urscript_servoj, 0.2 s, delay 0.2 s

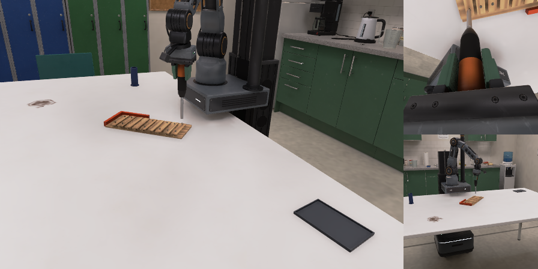R joints -42 5 126 -1 58 -4, 294 211 214, -10 -11 -99, 72 -69 0, 33. Torso joints 480. Base. Camera 726 1208 469, -42 -81 -41, -89 45 3
servoj([-0.7401, 0.0903, 2.1914, -0.0147, 1.0128, -0.0640])
rq_move(165)
set_torso([0.480])
set_base([0.000, 0.000, 0.0000])

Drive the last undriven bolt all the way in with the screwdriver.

servoj([-0.7146, 0.0756, 2.2281, 0.0184, 0.9747, 0.0427])
rq_move(255)
set_base([0.000, 0.000, -0.0003])
